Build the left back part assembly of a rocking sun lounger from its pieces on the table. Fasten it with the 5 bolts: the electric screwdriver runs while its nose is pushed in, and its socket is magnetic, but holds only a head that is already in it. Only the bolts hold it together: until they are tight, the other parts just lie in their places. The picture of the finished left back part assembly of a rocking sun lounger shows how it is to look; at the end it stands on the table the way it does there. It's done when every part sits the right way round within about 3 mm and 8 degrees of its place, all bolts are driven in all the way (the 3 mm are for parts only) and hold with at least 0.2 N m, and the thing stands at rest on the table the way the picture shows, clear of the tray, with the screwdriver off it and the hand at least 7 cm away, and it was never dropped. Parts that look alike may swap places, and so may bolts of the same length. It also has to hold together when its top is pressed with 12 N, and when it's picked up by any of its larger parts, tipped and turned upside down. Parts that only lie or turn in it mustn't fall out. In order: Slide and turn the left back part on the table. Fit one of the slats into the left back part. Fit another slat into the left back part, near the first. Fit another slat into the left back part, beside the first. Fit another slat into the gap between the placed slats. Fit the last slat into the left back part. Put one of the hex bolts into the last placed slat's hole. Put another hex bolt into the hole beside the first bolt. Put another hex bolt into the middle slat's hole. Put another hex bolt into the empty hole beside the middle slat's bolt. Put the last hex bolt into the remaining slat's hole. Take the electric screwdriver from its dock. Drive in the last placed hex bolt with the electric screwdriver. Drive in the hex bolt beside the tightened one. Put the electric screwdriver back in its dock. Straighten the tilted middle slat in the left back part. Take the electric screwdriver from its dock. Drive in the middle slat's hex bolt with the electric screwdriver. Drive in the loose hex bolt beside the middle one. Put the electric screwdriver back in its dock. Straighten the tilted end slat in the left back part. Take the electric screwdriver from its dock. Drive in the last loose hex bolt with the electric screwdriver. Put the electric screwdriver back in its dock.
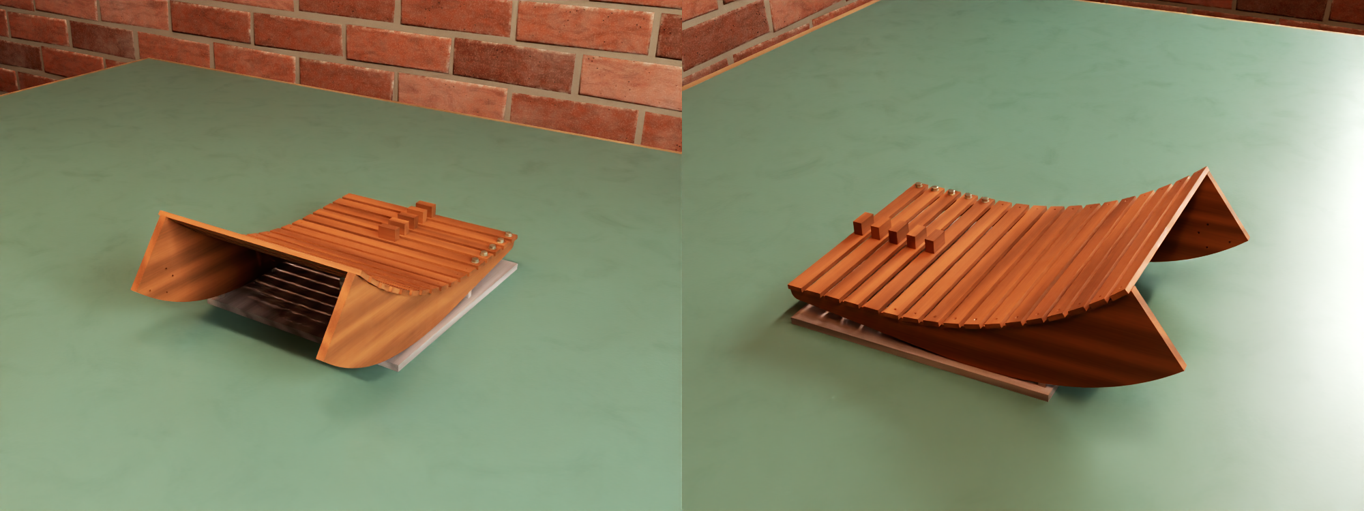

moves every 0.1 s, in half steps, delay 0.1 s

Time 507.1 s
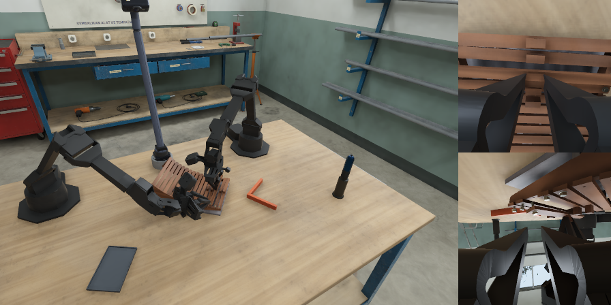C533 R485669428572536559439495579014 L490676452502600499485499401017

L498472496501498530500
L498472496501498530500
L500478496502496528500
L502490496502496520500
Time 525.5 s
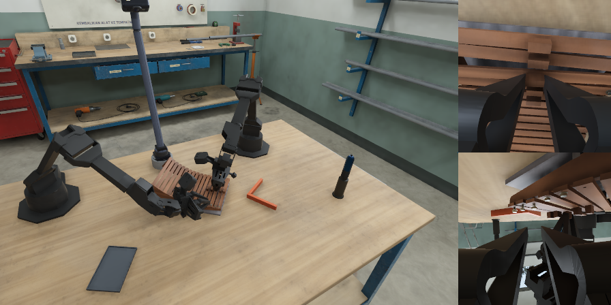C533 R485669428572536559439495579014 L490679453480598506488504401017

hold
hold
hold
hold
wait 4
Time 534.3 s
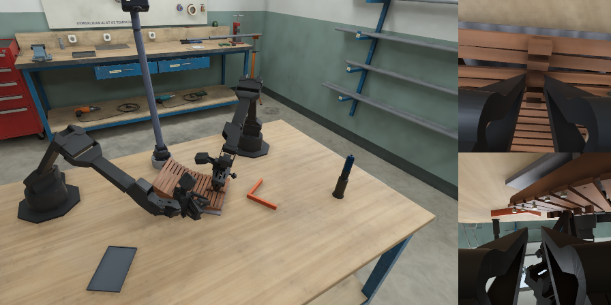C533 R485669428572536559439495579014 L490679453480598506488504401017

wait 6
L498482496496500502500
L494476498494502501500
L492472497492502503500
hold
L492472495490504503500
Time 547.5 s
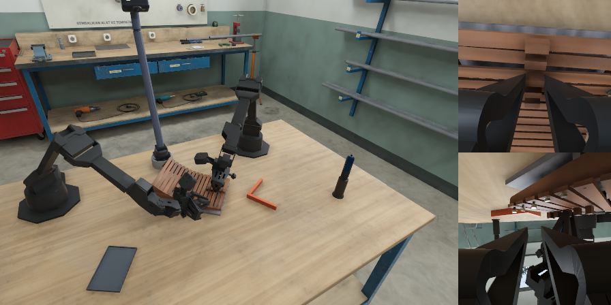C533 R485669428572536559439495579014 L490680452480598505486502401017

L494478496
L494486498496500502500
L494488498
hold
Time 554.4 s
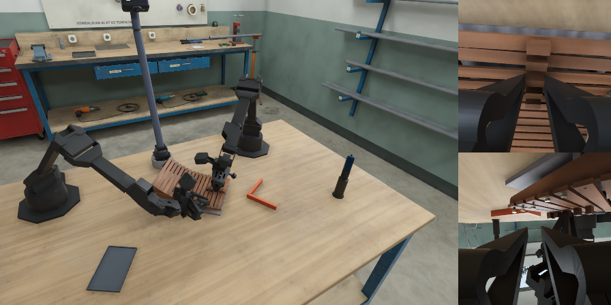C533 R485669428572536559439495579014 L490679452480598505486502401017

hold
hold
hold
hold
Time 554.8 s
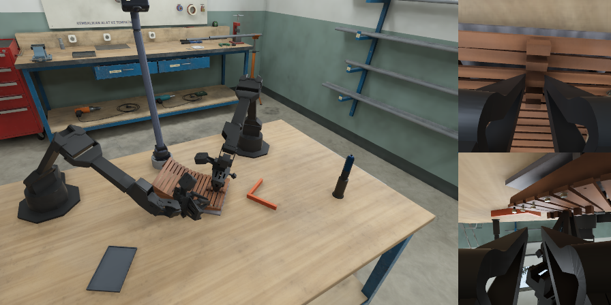C533 R485669428572536559439495579014 L490679452480598505486502401017

hold
hold
hold
hold
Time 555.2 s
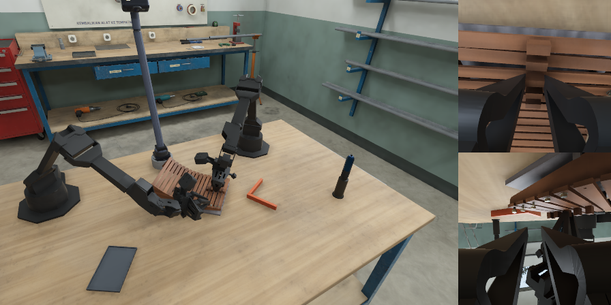C533 R485669428572536559439495579014 L490679452480598505486502401017

hold
hold
hold
hold
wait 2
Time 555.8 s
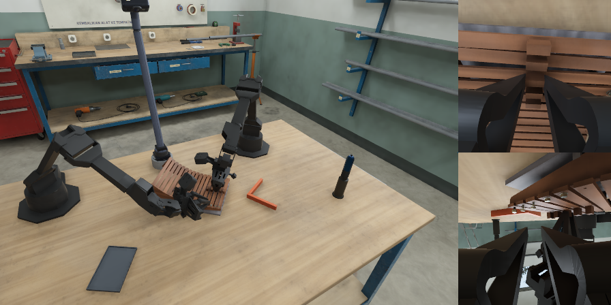C533 R485669428572536559439495579014 L490679452480598505486502401017

hold
hold
hold
hold
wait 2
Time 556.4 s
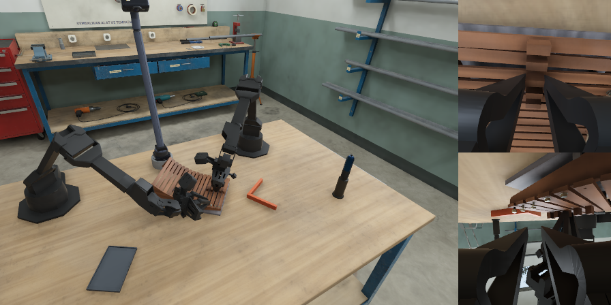C533 R485669428572536559439495579014 L490679452480598505486502401017

hold
hold
hold
hold
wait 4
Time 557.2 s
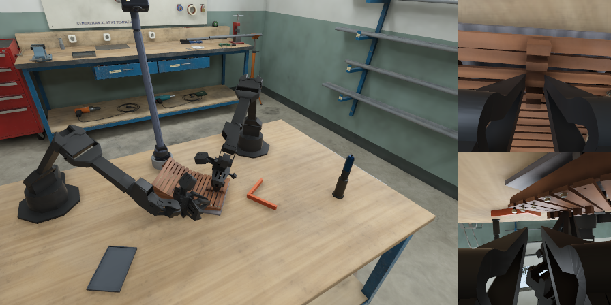C533 R485669428572536559439495579014 L490679452480598505486502401017

hold
hold
hold
hold
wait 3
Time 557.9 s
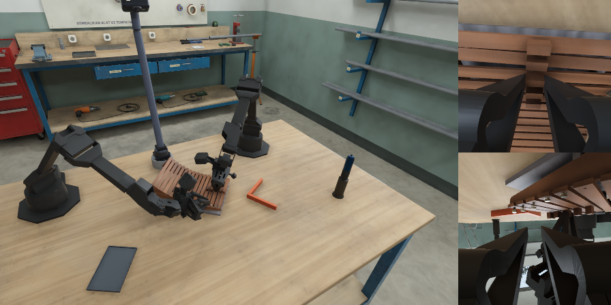C533 R485669428572536559439495579014 L490679452480598505486502401017

hold
hold
hold
hold
hold
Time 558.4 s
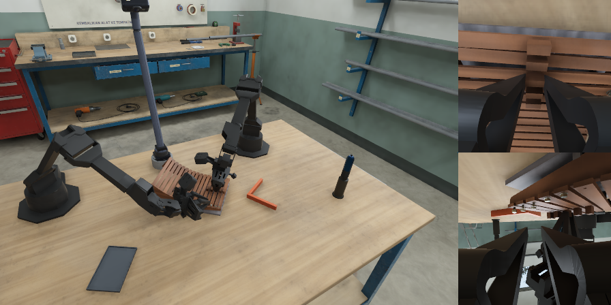C533 R485669428572536559439495579014 L490679452480598505486502401017

hold
hold
hold
hold
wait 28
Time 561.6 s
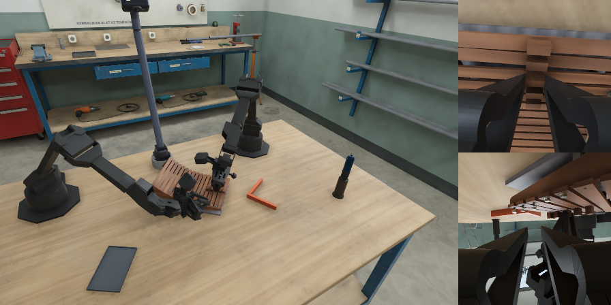C533 R485669428572536559439495579014 L490679452480598505486502401017

hold
hold
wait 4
L497478492
L495480492494500503515
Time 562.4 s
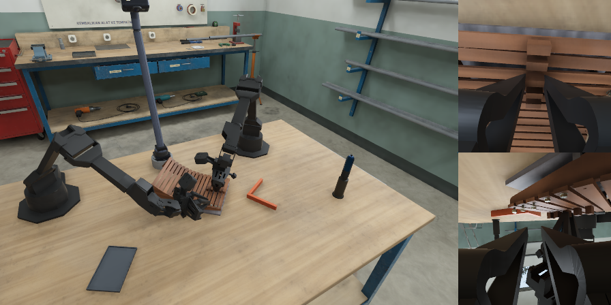C533 R485669428572536559439495579014 L490679452480598505486502401017

L495480492494500503513
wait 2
L499476492
L503458488492500501500
L509440485490498499500
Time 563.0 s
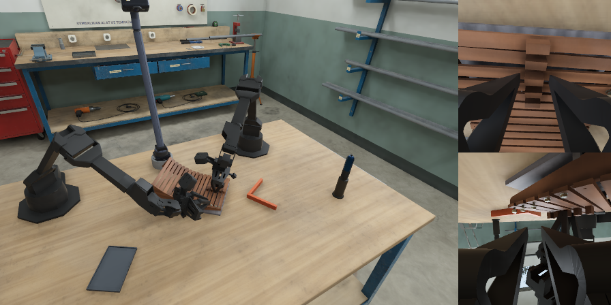C533 R485669428572536559439495579014 L490679452480598504487501401030

L514428481487500493500
L516426477485500485500
L518436477484502479500
L514444481484504479500
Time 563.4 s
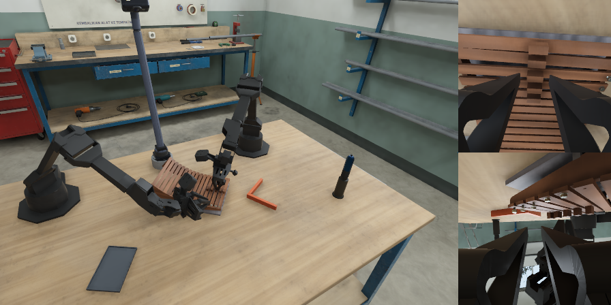C533 R485669428572536559439495579014 L492675452484599503487501401030

L505452484485504485500
hold
hold
hold
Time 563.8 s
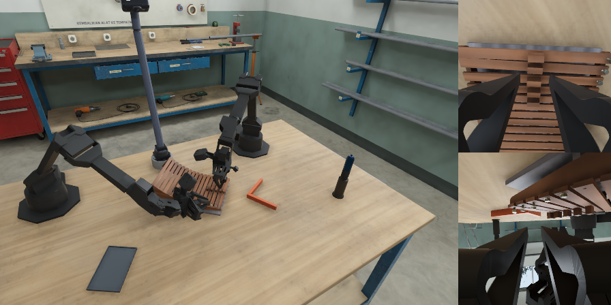C533 R485669428572536559439495579014 L495673451496600501485501401030

hold
hold
hold
hold
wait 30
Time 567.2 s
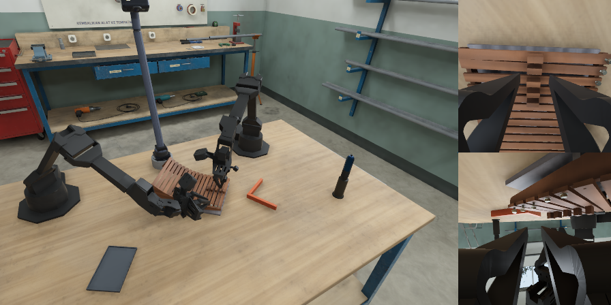C533 R485669428572536559439495579014 L495672451496600501485500401030

hold
hold
hold
hold
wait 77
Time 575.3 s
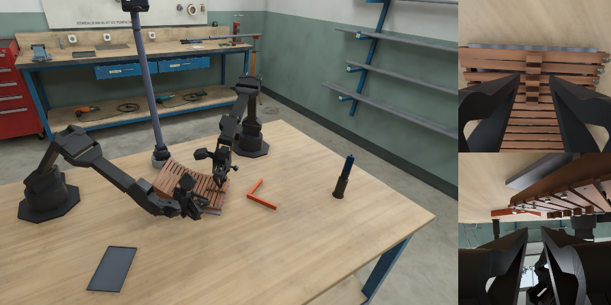C533 R485669428572536559439495579014 L495672451496600500485500401030

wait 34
R506458502498502496500 L497464492492498503500
R503436510 L505446490492494503500
R508428529498510506500 L523422494494482503500
R514428553494522518500 L549394496492464501500
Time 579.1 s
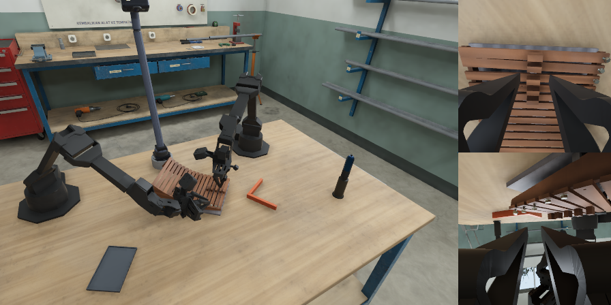C533 R485669427573538558440494580014 L495671451496600501486500401030

R522438572492532527495 L580380501492442499500
R527444583490536527500 L604378509494428496500
R528444577488534523494 L617382514494418496504
R523442560487532517500 L621382512490414495500
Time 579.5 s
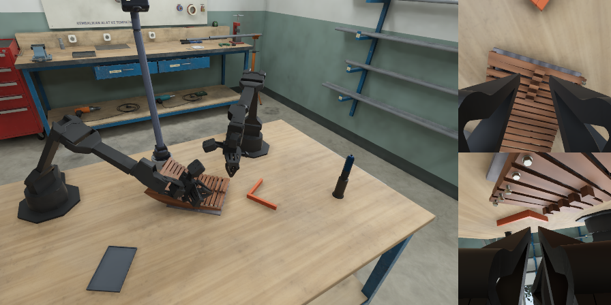C533 R488666439572555542459484590004 L509656454499600502522502402033

R522448546485528513495 L622388508488410495504
R521462538485526511500 L620400508487410493500
R521472538487522511500 L618420510489410493507
R519474540487522509500 L615442516489410491500
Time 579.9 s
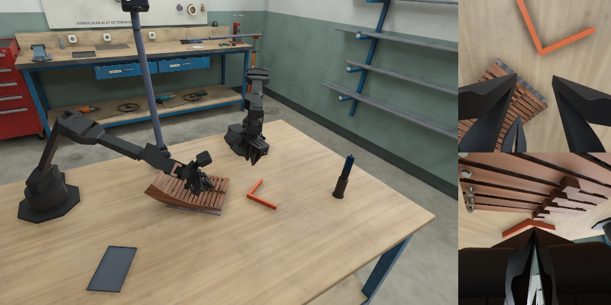C533 R489668445569567527477484596000 L527645457503600500566498425043

R520478544487522509500 L613456516489410493507
R520486544487524511500 L611466515489410493500
R522488550487524511500 L613476512489410493505
R522486552487528513500 L614482506487410491500
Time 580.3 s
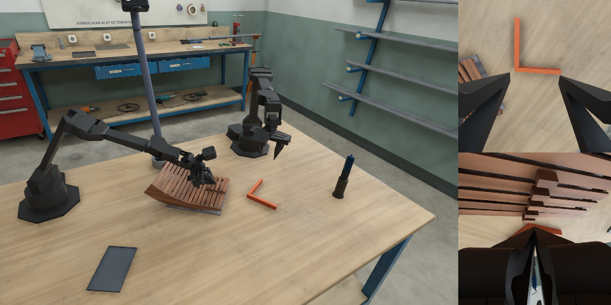C533 R490669451566573516492486599000 L542642459507600500591494460054

R525486556487534513500 L614482502485410491500
R527484562489540515500 L617480498485412491500
R523494560489536511500 L621476498485412493500
R516508550491524507500 L625472495483410493500
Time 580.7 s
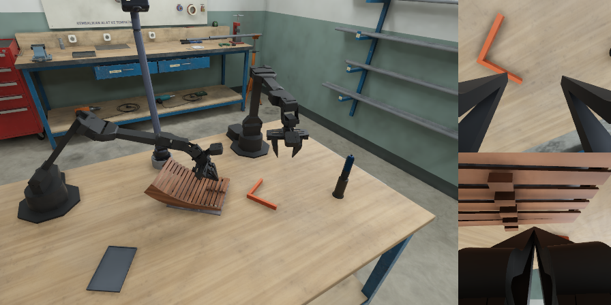C533 R492672459559581499514491599000 L560641460512599500599489509055

R509512531494512501500 L629468497483410491500
L631466497483410491500
L635462497481412490500
R512474501 L643458496479412490500
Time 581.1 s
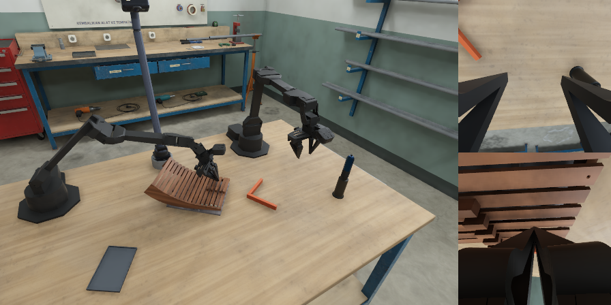C533 R492677464554584492521496598000 L579639460516599500582487556055

L649454497479412490500
L651450499477410490500
L648448503477412490500
L642448502477416490500
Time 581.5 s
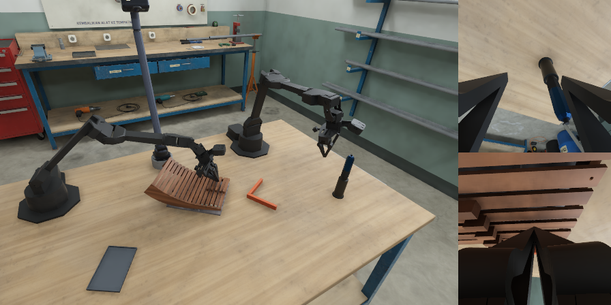C533 R492678463554584491521496598000 L604634461520598500539492592055

L618466502481432492500
L582496501486456495500
L546512500492478495500
L522508498
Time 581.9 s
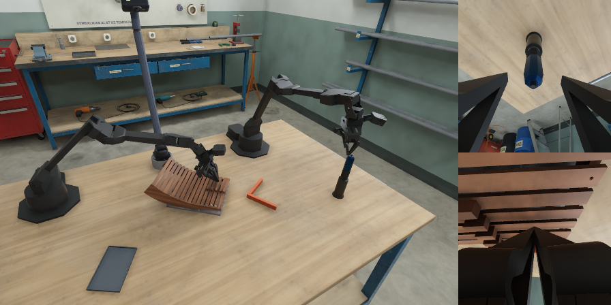C533 R492678463554584491521496598000 L618633462522597500511497599055

hold
hold
hold
hold
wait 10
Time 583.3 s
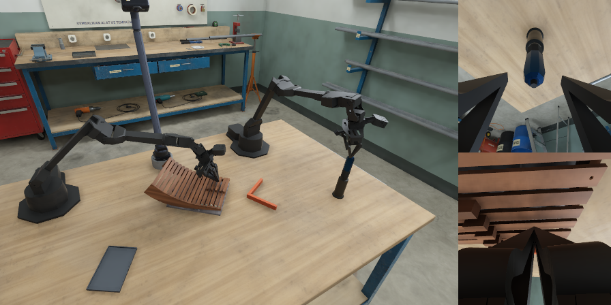C533 R492678464554584491521496598000 L619635461523597499510498599055

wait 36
R512470501 L504492502
R516474495501502490500 L506506502
R517480489501504490500 L508520503496498498500
R515486487 L512532503
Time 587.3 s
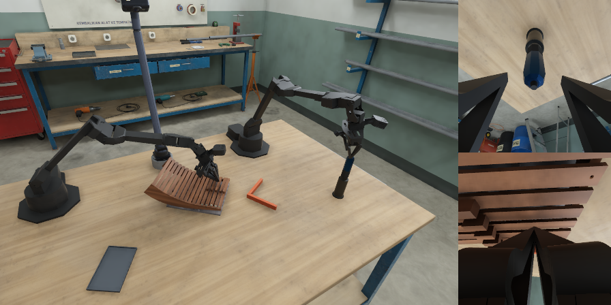C533 R493678463555583491522496598000 L620637461523597500510498599055

R509494487501502494500 L516536501
R503496488500502498500 L518538502
R501500490500502500500 L516538501
R499498494500502500500 L516540501
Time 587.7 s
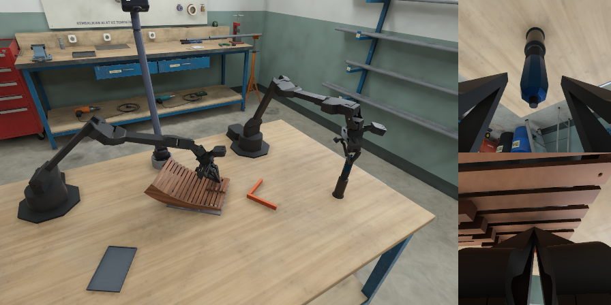C533 R493679463556583491522496597000 L621643461523597499510499599055

R498502498500502502500 L514534501
R496506498 L510520501
R496508498500502504500
hold
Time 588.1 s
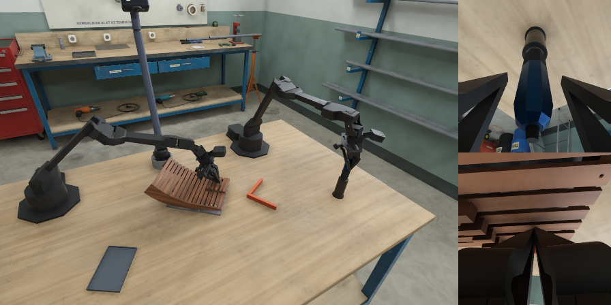C533 R493679463556583491522496597000 L622650461523597499510499599055

hold
R496508498 L504492502498498498460
L504492502498498498460
L504490500498498498460
